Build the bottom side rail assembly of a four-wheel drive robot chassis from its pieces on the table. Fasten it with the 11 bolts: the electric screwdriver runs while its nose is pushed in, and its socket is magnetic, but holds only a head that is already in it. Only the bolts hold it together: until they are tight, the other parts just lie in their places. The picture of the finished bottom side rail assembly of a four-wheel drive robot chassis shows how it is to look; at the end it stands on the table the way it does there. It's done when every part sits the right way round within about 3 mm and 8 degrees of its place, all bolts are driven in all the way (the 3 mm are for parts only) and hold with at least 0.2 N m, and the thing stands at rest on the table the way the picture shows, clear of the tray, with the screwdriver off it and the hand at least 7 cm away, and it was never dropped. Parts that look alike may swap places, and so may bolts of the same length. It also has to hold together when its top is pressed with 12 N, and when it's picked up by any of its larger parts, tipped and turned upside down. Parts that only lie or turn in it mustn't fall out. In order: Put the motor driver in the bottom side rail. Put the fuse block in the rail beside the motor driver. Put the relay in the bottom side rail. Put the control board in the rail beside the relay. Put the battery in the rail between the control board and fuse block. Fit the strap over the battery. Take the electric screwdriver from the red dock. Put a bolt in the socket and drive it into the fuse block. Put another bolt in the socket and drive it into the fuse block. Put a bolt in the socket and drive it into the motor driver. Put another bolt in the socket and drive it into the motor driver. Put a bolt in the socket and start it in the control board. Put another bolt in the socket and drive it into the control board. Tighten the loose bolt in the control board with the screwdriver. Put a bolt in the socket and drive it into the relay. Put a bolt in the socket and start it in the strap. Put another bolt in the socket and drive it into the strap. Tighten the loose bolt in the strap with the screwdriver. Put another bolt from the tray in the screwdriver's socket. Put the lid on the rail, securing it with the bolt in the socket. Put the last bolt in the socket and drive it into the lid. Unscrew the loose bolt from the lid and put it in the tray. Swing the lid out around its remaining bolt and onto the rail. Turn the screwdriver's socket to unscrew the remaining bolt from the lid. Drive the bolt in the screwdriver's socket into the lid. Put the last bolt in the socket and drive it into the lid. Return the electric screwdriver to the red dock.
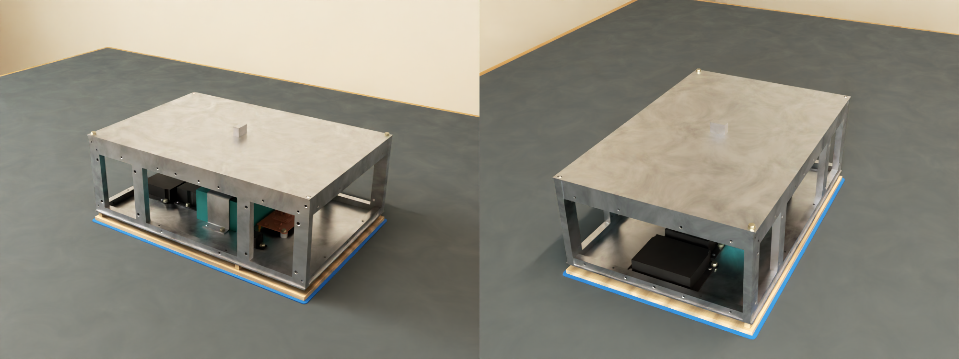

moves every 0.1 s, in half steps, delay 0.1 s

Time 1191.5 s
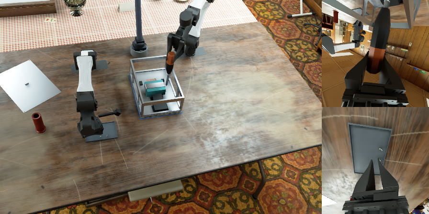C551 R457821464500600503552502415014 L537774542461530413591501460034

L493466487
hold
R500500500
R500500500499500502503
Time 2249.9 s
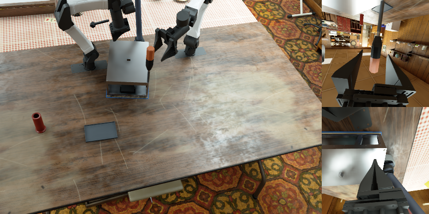C551 R463792593518598505476499597000 L521767537430525433568493427063

L490578484493524519500
L490574479495522520497
L491570478496520516500
L491562482499518511497
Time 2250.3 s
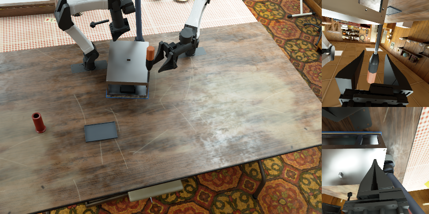C551 R463792593518598505476499597000 L520783534418512443557497418057

L494550486501514507500
L496536491503510504497
L497520496
L500510500500502500497
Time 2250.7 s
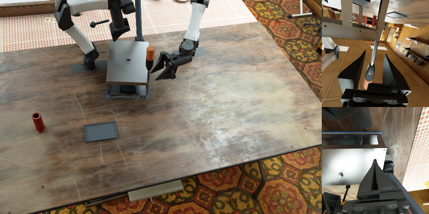C551 R463792593518598505476499597000 L519792530413507451549501413051

hold
L500502500500500500497
hold
L500500500500500500497
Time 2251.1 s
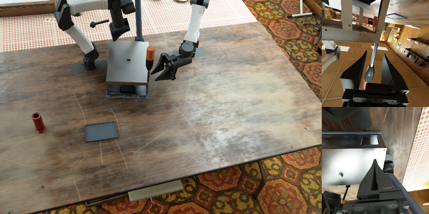C551 R463792593518598505476499597000 L519793530412507452548501412045

hold
L501500498500500500497
hold
L500500500500500500497
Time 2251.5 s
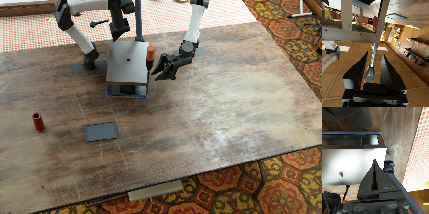C551 R463792593518598505476499597000 L519793530412507452548501412039

hold
L500500500500500500497
hold
L502500501500500500497
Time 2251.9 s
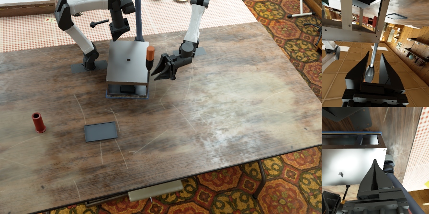C551 R463792593518598505476499597000 L519793530412507452548501412033

hold
L500500500500500500497
hold
hold
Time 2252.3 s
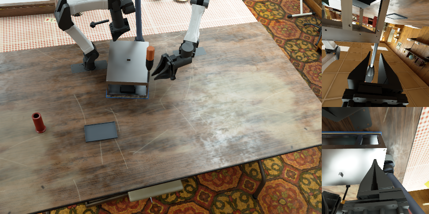C551 R463792593518598505476499597000 L519793530412507452548501412027

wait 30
R500500500501502498500
R504500500505504498500
R512498499509506496500
R521498497515510492500
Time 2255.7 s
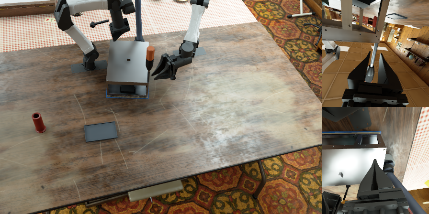C551 R464791593519598507478498597000 L519793530413507452548501412027

R530496495522516488500
R536494491526522484500
R537490489525526481500
R533488488522528480500
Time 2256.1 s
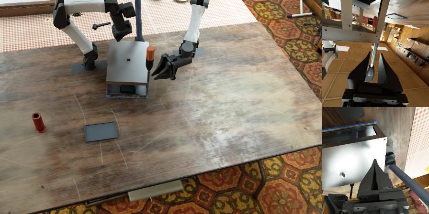C551 R469790591528594518489485598000 L519793530413507452548501412027

R528488489520530479500
R523488489517532479500
R519486489516534481500
R514486489515536483500
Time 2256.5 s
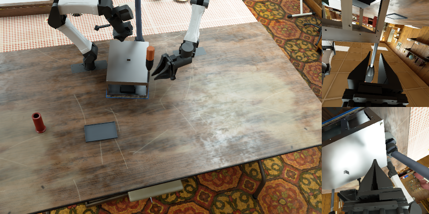C551 R473788589543588522503474597000 L519793530413507452548501412027

R509488491515536483500
R509488491514538485500
R509488491514538485500
R512488490515538483500
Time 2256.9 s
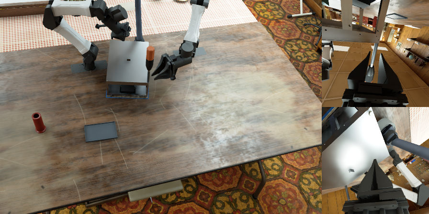C551 R475786588559579518524462590000 L519793530413507452548501412027

R515486488514536480511
R524480483513532478500
R533472474510528476523
R543462463504522470500
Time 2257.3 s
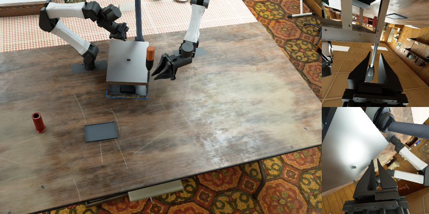C551 R478782585572568511536450579022 L519793530413507452548501412027

R549452451496512469517
R556444438487502469500
R556442430477496470510
R552444423471490472500
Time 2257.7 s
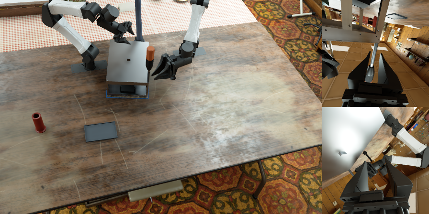C551 R487773575585553503531446578059 L519793530413507452548501412027

R546448418467488477500
R541452411463488479500
R533452407461488480500
R525452405460490482500
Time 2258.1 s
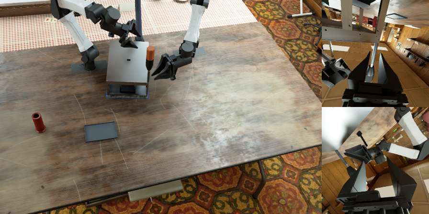C551 R496764559592540498519461590060 L519793530413507452548501412027

R521452405462490483500
R516452403461492485500
R511454403463494488500
R509458411467496490500
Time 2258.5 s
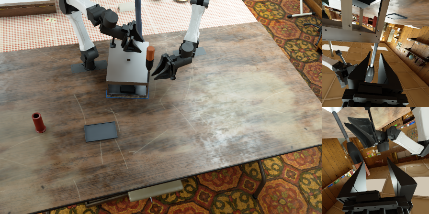C551 R499755541595529494511484598060 L519793530413507452548501412027

R507466423475496492500
R506476445482498495500
R503486463488498496500
hold
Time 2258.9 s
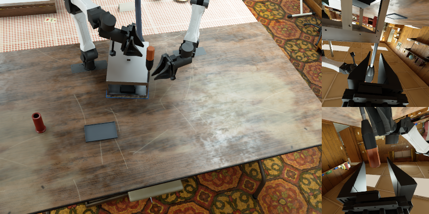C551 R500749528597525492509498600060 L519793530413507452548501412027

R501496494
hold
hold
hold
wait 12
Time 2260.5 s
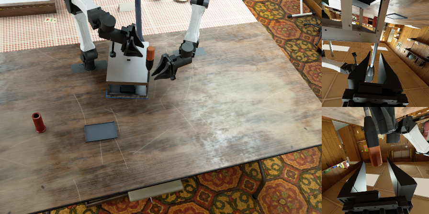C551 R500748527597524492508500600060 L519793530413507452548501412027

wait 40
R502500501 L498500499
R506502501500500500503 L495502497
R512504499 L492502494
R516504499500500500497 L487500494
R522504500 L486500493
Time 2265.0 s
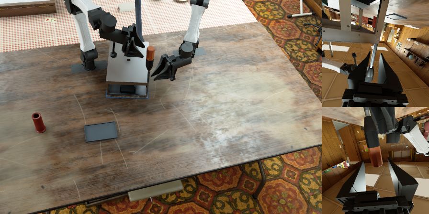C551 R502749527597524492508500600063 L518794530413507452548501412027

R528506498500500500497 L483500489
R530508497 L480500490
R530508497500502500497 L479500492
R530508497 L483500494
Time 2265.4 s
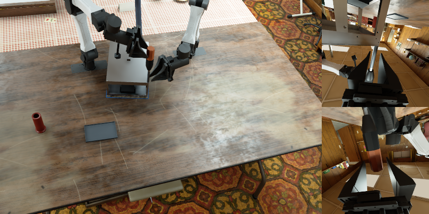C551 R507750526597524492508500600054 L515794528413508452548501412027

R530508497500500500497 L486502493
R530506497 L489500495
R526504497 L491498495
R521502497
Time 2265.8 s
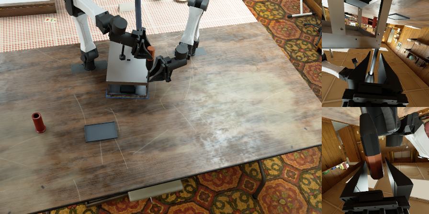C551 R512751526597524492508499600051 L512794527413508452548500412027

R514502498
hold
R503500499500502500503
L501500498500500500500
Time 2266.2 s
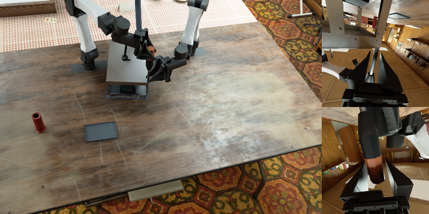C551 R515752526597524492508500600051 L512794527413507452548500412027

R501500498500500500497
hold
L498502499
hold
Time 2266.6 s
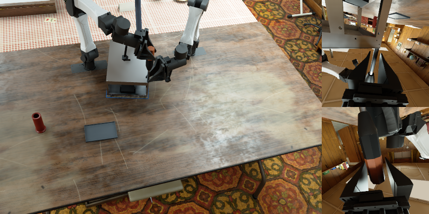C551 R515752526597524492508499600051 L512794527413507452548500412027

hold
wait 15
R502500501500500500460
R502500501500500500460
R501498498498500499460
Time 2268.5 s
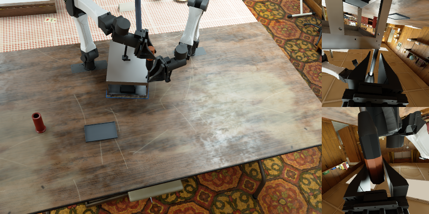C551 R515752526597524492508499600040 L512794527413508452548500412027

hold
hold
hold
hold
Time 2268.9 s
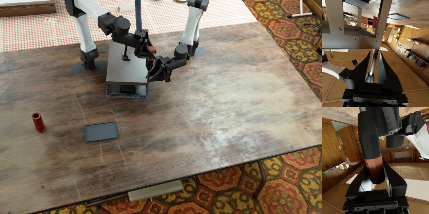C551 R515752526597524492508499600036 L512794527413508452548500412027

hold
hold
hold
hold
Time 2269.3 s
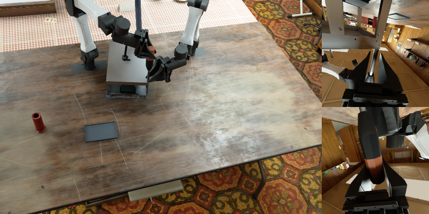C551 R515752526597524492508499600036 L512794527413508452548500412027

hold
hold
hold
hold
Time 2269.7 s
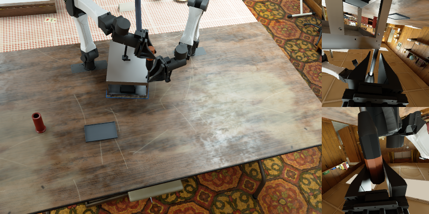C551 R515752526597524492508499600036 L512794527413508452548500412027

hold
hold
hold
hold
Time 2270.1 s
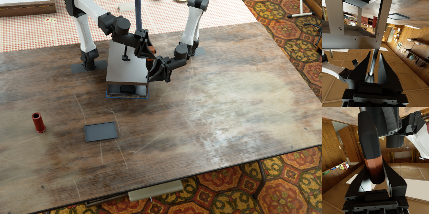C551 R515752526597524492508499600036 L512794527413508452548500412027

hold
hold
L500498500500500500497
L500498500500500500496
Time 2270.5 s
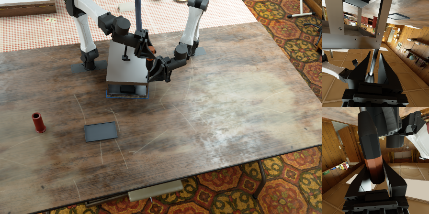C551 R515752526597524492508499600036 L512794527413508452548500412027

L500500500500500500497
hold
L500500500500500500497
hold
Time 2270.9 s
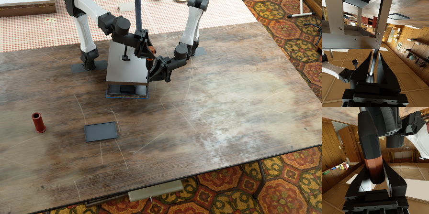C551 R515752526597524492508499600036 L512794527413508452548500412018

L498500499500500500497
hold
L500500500500500500497
hold
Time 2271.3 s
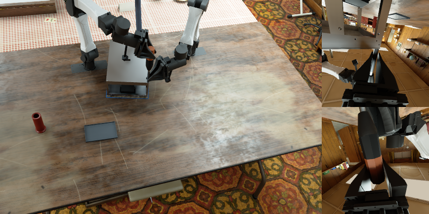C551 R515752526597524492508499600036 L512794527412508452548500412012

L500500500500500500497
hold
hold
hold
